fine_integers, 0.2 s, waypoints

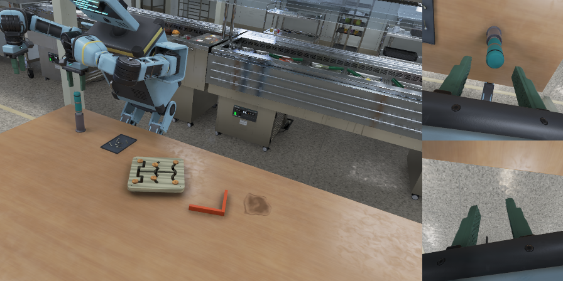R 439 -331 259, 0 0 -100, 94 34 0, 38. L 378 -49 233, 0 0 -100, 0 -100 0, 60. Base. Camera 1451 1061 838, -81 -32 -50, -42 90 11
43936,-33149,25855,18078,25658,-23,3793,37847,-4864,23318,-31407,70,-3,5982,0,0,0

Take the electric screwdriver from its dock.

43997,-33169,25835,18081,25687,52,3793,37847,-4864,22718,-31483,73,-24,5982,0,-8,0
